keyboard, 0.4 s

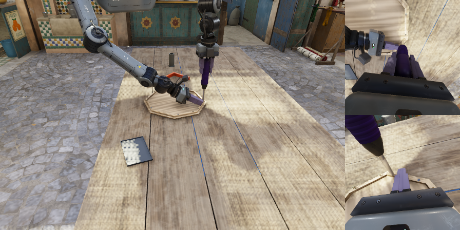R 142 558 998, 90 45 -1, -1 0 -100, 0. L 162 401 1029, 0 100 -1, 99 0 17, 33. Base. Camera 595, 0 54 84, 100 -1 0

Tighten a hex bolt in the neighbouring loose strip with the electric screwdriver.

L> d5 r19 x32
